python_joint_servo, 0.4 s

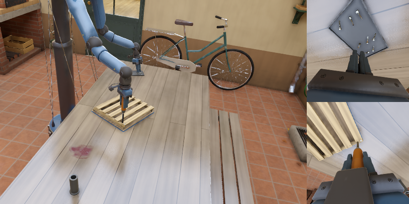R joints 35 37 48 0 -85 -82, 538 -539 197, 0 0 -100, 72 -69 0, 30. L joints 15 3 70 11 -62 -46, 467 283 44, 24 -11 -96, 44 90 0, 8. Torso joints 845. Base. Camera 837 -1807 1065, -8 84 -54, 98 16 12
right.servo_j([0.615, 0.653, 0.833, -0.001, -1.490, -1.423])
right.gripper.move(0.030)
left.servo_j([0.268, 0.047, 1.224, 0.197, -1.077, -0.802])
left.gripper.move(0.008)
torso.move(0.845)
base.move(0.000, 0.000, 0.000)

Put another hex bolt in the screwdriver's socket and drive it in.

right.servo_j([0.614, 0.652, 0.820, -0.002, -1.471, -1.422])
right.gripper.move(0.001)
left.servo_j([0.266, 0.049, 1.222, 0.196, -1.077, -0.799])
left.gripper.move(0.009)
